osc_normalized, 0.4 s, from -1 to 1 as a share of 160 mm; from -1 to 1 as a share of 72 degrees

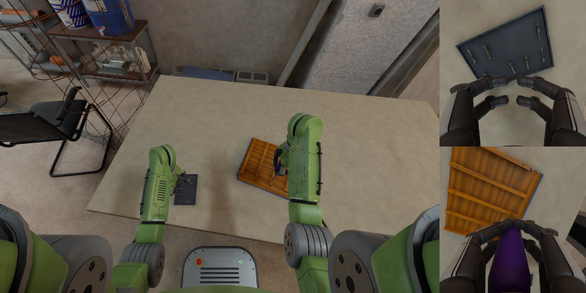R 441 -247 917, -1 0 -100, -100 0 1, 0, tips 20 -7 144, 18 7 145, -18 12 145, -18 -18 146. L 424 203 789, 1 3 -100, -92 39 0, 11, tips 18 14 130, 18 -14 130, -18 -14 130, -18 14 130. Base. Head 0 56. Camera 104 0 1579, 56 0 -83, 0 -100 0

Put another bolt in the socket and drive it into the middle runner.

[0.001, -0.002, -0.021, 0.000, 0.000, 0.000, 0.99, 0.000, 0.000, 0.000, 0.000, 0.000, 0.000, 0.000, 0.000, 0.000, 0.000, 0.000, 0.000, 0.000, 0.000, 0.000, 0.000, 0.000, 0.000, 0.82, 0.000, 0.000, 0.000, 0.000, 0.000, 0.000, 0.000, 0.000, 0.000, 0.000, 0.000, 0.000, 0.000, 0.000, 0.000, 0.000, 0.000]
